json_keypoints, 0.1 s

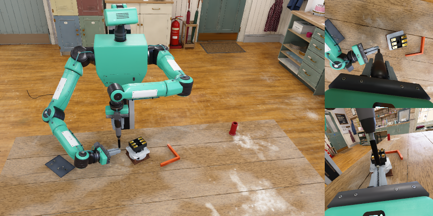R 576 -54 112, -43 87 -23, 90 44 0, 3. L 572 -44 286, 0 0 -100, 0 100 0, 35. Base. Camera 1636 -33 1166, -80 16 -58, 16 99 5
{"right": {"points": [627.5, -158.5, 138.8, 565.4, -58.8, 111.6, 586.0, -48.7, 111.5]}, "left": {"points": [571.7, -44.2, 405.6, 572.3, -16.5, 285.7, 572.3, -71.1, 285.5]}, "base": [0.0, 0.0, 0.000]}

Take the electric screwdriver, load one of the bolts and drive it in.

{"right": {"points": [630.0, -157.9, 146.7, 569.2, -57.6, 119.5, 587.4, -48.7, 119.4]}, "left": {"points": [571.6, -44.2, 406.6, 572.2, -21.3, 286.7, 572.2, -66.2, 286.5]}}
